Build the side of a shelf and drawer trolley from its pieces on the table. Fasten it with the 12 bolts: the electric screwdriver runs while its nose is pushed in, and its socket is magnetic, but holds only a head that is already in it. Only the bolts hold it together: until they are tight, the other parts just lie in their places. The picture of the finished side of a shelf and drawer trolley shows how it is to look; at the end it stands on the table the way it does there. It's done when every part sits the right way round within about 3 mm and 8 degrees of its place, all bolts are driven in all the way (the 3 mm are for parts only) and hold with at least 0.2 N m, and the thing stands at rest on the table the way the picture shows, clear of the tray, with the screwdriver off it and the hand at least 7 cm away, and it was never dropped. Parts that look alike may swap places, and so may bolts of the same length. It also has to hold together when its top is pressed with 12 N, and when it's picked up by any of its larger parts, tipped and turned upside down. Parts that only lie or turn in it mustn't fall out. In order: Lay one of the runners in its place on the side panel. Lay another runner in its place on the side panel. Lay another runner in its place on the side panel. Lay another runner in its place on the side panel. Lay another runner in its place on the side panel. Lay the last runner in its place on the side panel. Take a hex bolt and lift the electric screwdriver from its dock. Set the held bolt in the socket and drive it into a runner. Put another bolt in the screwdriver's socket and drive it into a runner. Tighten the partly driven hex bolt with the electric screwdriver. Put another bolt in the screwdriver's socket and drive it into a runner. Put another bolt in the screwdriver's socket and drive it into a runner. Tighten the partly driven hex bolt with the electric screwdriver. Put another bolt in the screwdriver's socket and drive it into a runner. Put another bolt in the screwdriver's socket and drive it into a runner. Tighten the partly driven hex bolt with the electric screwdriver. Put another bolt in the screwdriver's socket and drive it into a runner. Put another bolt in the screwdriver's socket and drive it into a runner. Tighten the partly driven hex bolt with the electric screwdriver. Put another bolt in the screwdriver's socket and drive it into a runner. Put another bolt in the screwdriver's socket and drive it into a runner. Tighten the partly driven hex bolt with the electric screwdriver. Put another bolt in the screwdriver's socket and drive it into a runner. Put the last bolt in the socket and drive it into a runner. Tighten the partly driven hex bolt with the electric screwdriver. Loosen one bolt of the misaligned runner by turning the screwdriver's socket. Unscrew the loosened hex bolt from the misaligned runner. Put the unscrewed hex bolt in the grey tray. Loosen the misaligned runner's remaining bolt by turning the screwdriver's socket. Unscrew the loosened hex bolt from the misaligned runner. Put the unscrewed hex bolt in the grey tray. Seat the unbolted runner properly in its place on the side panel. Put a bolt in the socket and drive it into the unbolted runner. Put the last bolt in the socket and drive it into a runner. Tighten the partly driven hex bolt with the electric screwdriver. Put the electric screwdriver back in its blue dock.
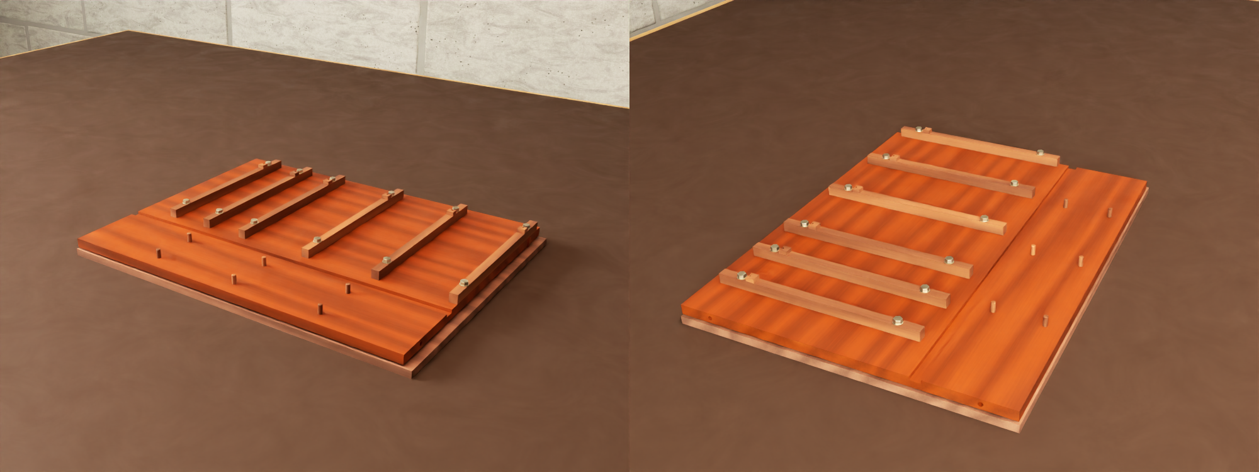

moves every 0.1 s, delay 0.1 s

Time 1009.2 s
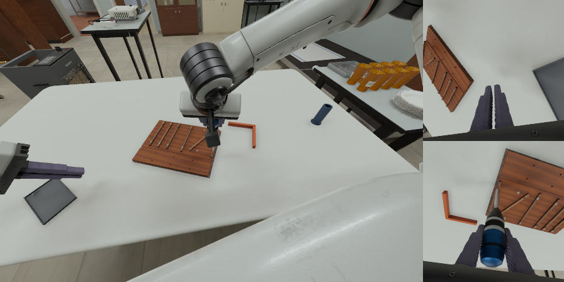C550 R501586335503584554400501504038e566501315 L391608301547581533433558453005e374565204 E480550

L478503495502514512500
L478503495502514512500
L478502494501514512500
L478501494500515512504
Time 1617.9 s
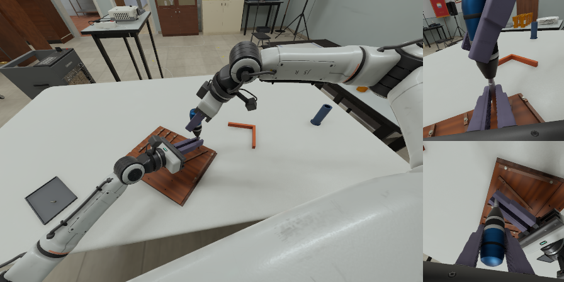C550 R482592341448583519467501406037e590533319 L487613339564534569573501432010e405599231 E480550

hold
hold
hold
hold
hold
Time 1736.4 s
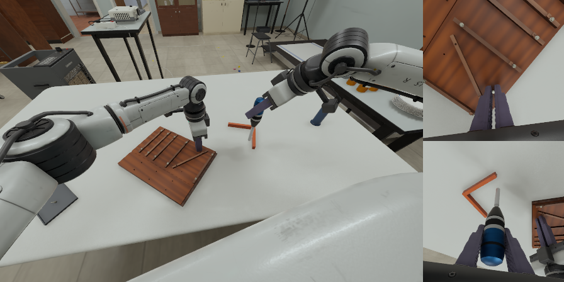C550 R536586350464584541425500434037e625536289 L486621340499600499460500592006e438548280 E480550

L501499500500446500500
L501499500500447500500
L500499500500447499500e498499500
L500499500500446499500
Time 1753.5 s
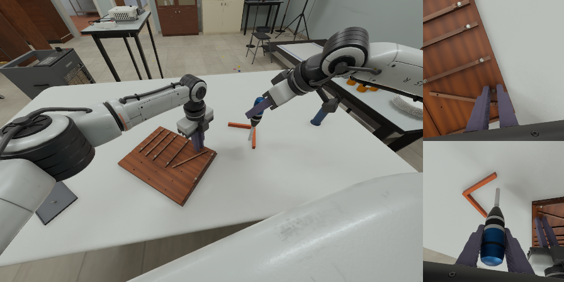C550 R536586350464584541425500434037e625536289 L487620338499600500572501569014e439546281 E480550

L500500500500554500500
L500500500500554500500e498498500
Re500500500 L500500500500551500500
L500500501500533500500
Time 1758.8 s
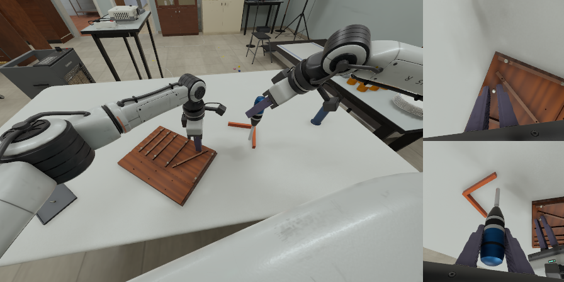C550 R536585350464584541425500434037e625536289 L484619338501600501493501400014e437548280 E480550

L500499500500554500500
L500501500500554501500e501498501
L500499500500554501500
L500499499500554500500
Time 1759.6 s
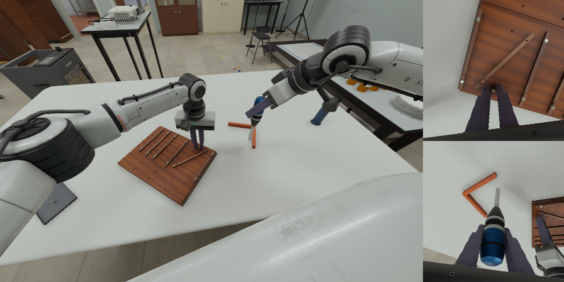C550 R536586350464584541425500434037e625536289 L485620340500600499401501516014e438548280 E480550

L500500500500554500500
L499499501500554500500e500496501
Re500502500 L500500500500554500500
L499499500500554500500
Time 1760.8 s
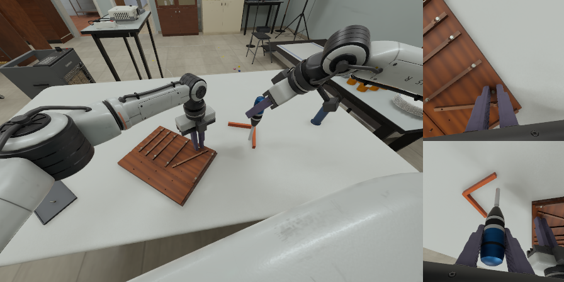C550 R536585350464584541425500434037e625536289 L487619338499600501588501547014e439546281 E480550

L500500500500553500500e500498500
L500501500500537500500
L500500500500515500500
hold
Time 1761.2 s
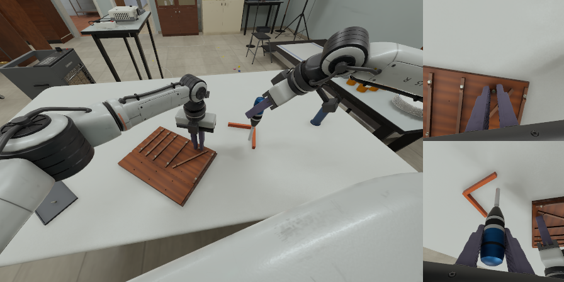C550 R536586350464584541425500434037e625536289 L486620337499600501597501477014e439546281 E480550

L500499500500500500486
hold
hold
hold
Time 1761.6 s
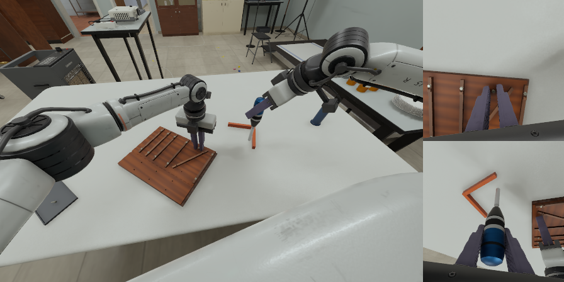C550 R536586350464584541425500434037e625536289 L486620337499600501597501474012e439546281 E480550

L500500500
hold
L500500500500499500500
L500500500500484500500
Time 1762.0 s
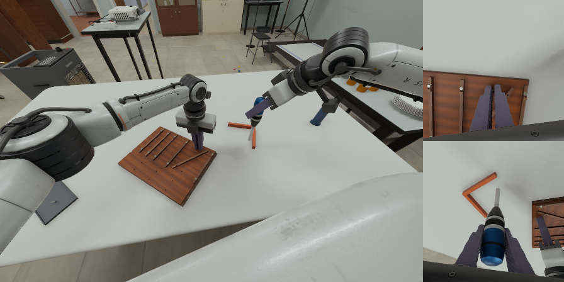C550 R536586350464584541425500434037e625536289 L486620337500600501597501474006e439546281 E480550

L500500500500462500500
L500500500500449500500e500500500
L500500499500446500500
L500500500500446500500
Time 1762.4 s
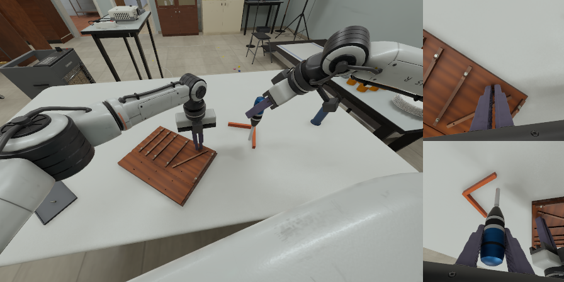C550 R536585350464584541425500434037e625536289 L486619338499600501594501533006e439546281 E480550

L500501500500446500500e500499500
Re500497500 L500501500500446500500
L501500500500447500500
L501501500500447500500
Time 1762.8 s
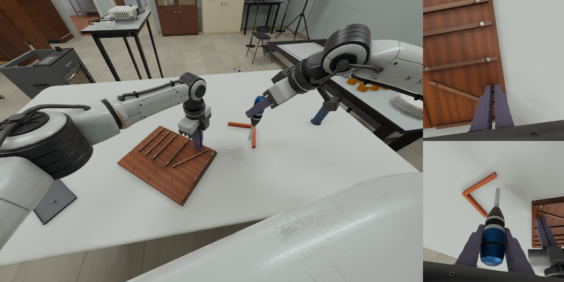C550 R536585350464584541425500434037e625537289 L487620339499600499539501592006e439546281 E480550

L501501500500446500500
L501501500500446500500
L501501500501446500500
L501501500501446500500
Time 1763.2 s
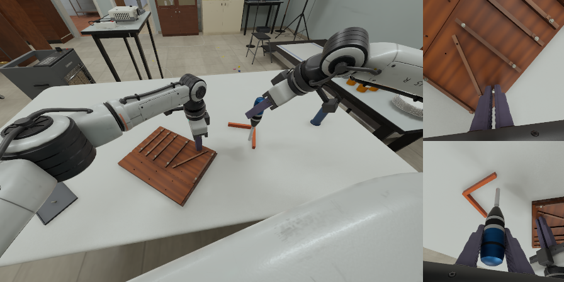C550 R536586350464584541425500434037e625536289 L486620340499600499459501591006e439547281 E480550

L501501501500446499500e499500500
L501501501500446499500
L501501501500446500500
L500501501501446500500
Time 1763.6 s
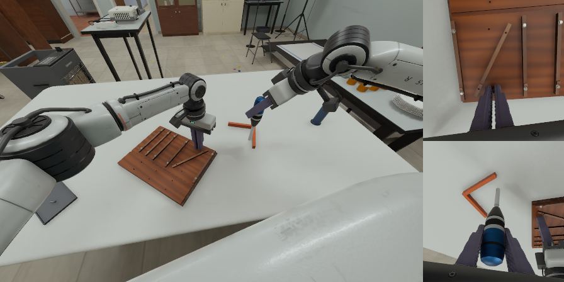C550 R536585350464584541425500434037e625536289 L485619340500600498405500531006e439547281 E480550

L500501501501446499500e497500500
L500501501501446499500
L500501501500446500500
L500501501500447500500
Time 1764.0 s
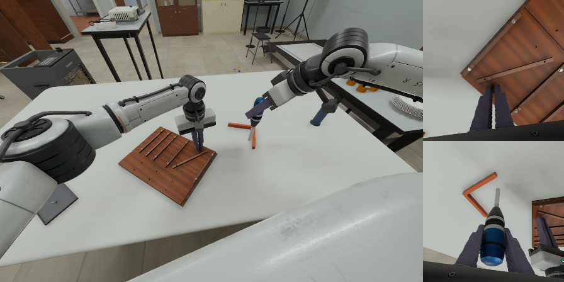C550 R536586350464584541425500434037e625536289 L484620339501600499413500451006e438548280 E480550

L500501501501447500500e499500500
L500501501501446500500
L500501501500446500500
L500501501500446500500e499501501
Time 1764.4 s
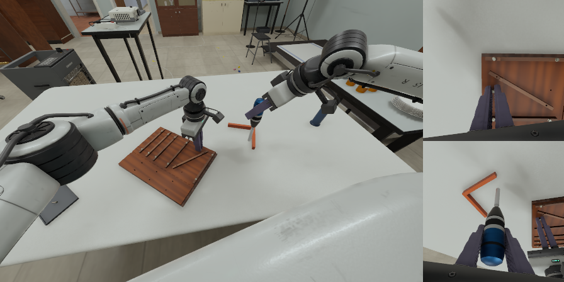C550 R536586350464584541425500434037e625537289 L484621338501600500477500403006e438549280 E480550

Re500503500 L500501501501447500515
L500501500501462500508
L500501500
L500501500500497500500
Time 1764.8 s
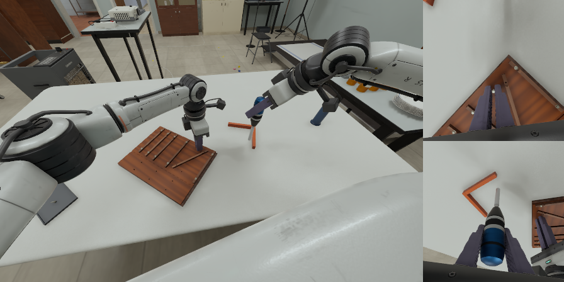C550 R536586350464584541425500434037e625536289 L485620337500600501540501408018e438548281 E480550

hold
hold
hold
hold
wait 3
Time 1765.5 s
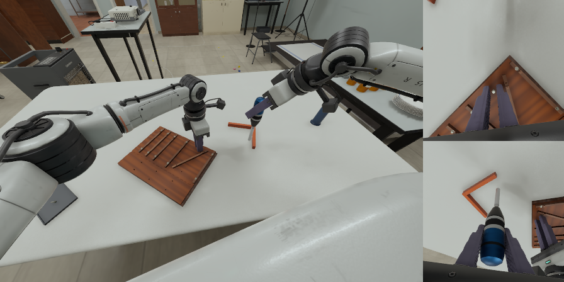C550 R536586350464584541425500434037e625536289 L485620337500600501541500409014e438548280 E480550

hold
L500500500500513500500
L500500500500535500500
L500500500500549500500
L500500500500553500500
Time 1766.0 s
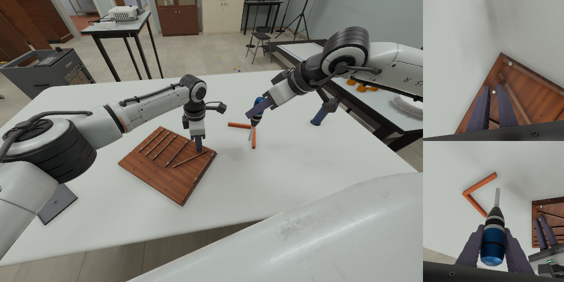C550 R536586350464584541425500434037e625536289 L484620338501600501507500400014e438548280 E480550

L500500500500554500500
L500499500500554500500e499497500
L500499499500554500500
L499499500500553500500
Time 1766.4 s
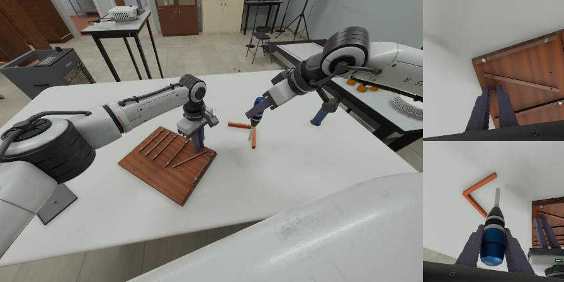C550 R536585350464584541425500434037e625536289 L484620339501600500431501427014e438548280 E480550

L500500500499553500500
L500501499500554500500e502497500
Re500500500 L501500499500554500500
L499500500500554500500e501498501
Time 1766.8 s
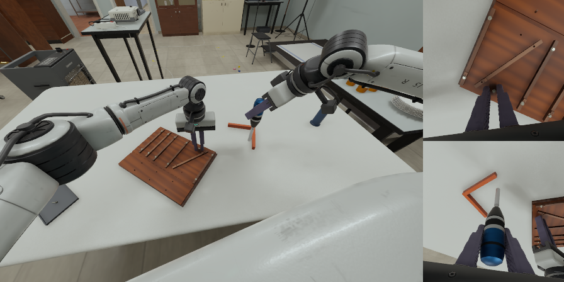C550 R536587350464584541425500434037e625537289 L485622340501600499400501501014e438550280 E480550

L500500500500554500500
L500498500501554500500
L500500499500554500500
L499501500500554500500e502498501
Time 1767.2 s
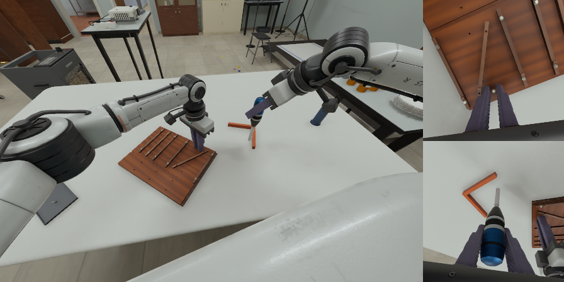C550 R536586350464584541425500434037e625536289 L486620340500600499434501575014e438548281 E480550

L500501500500554500500
L500500500500554500500
L500500500500554500500
L499499501501553500500
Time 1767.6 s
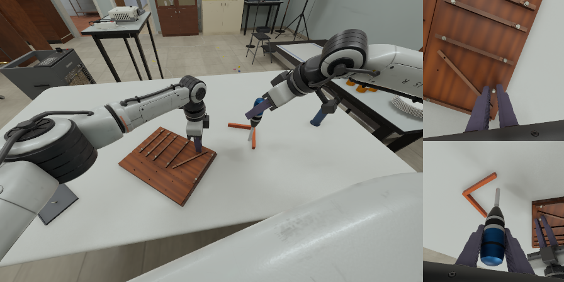C550 R536586350464584541425500434037e625537289 L487621339499600499511501599014e439548280 E480550

L500499501501553500500e499496501
L500500500500554500500
L500500500500554500500
L500499500500554500500
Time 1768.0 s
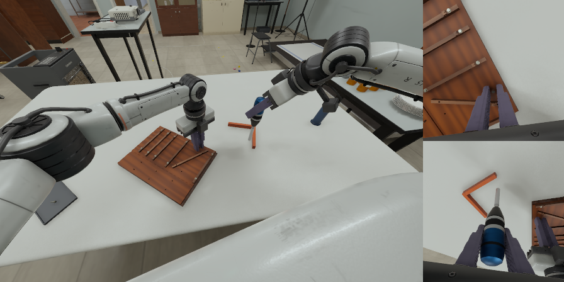C550 R536585350464584541425500434037e625536289 L487620338499600500580501559014e439546281 E480550

L500500500500554500500e500497500
L500500500500554500500
L500500500500541500500
L500500500500519500500
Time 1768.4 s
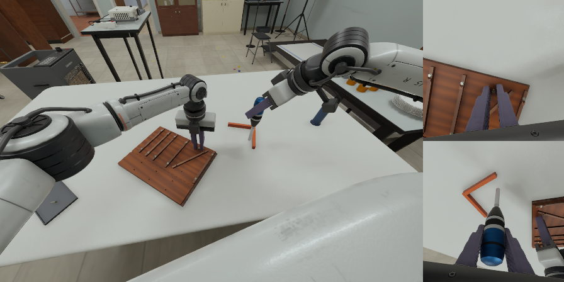C550 R536586350464584541425500434037e625536289 L486620337499600501599501483014e439546281 E480550

hold
hold
L500500500500500500486
hold
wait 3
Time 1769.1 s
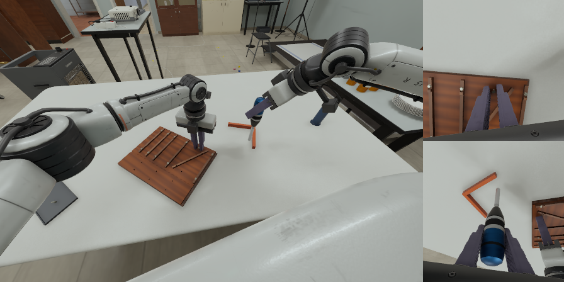C550 R536586350464584541425500434037e625536289 L486620337499600501597501474014e439547281 E480550

hold
L500500500500487500500
L500500500500465500500
L500500500500451500500e499499500
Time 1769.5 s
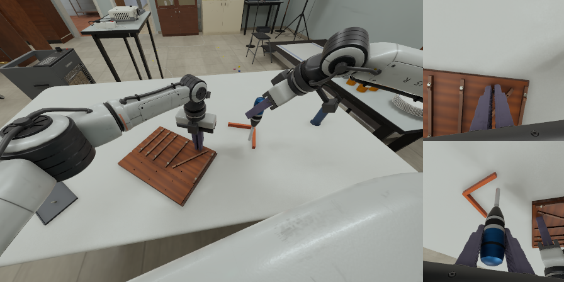C550 R536586350464584541425500434037e625536289 L486620337499600501598501482006e439547281 E480550

Re500500500 L500500500500447500500
L500500500500447500500
L501500500501446500500
L501500499500446500500
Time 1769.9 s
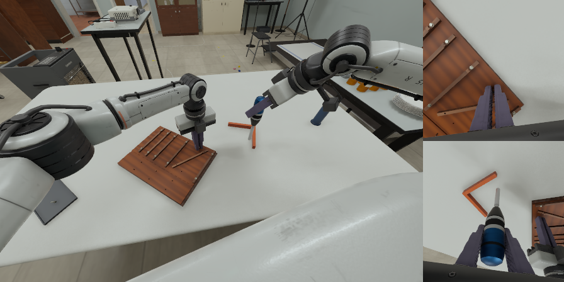C550 R536585350464584541425500434037e625536289 L487620338499600500582501557006e439546281 E480550

L501500499500446500500
L501500499500446500500
L501500499500447499500
L501500499500446499500e499500500
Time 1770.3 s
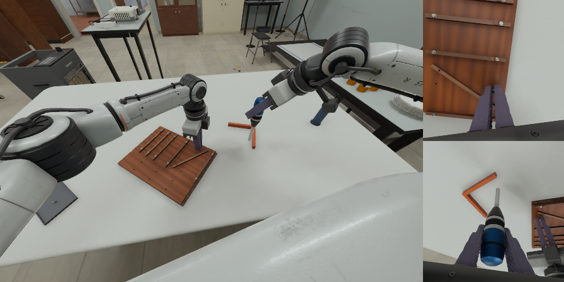C550 R536586350464584541425500434037e625536289 L486620339498600500513501599006e439547281 E480550

L501500500500446500500
L501500500500446500500
L501500500500446499500e498500500
L501500500500446499500
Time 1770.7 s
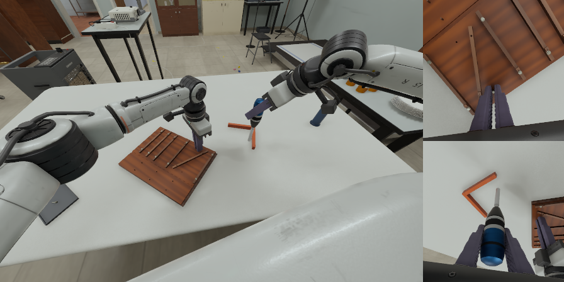C550 R536587350464584541425500434037e625537289 L486621340499600499436500577006e439549280 E480550

L501500500500446500500
L501500500500447500500
L500500500500447500500e498500500
L500501500500446500500
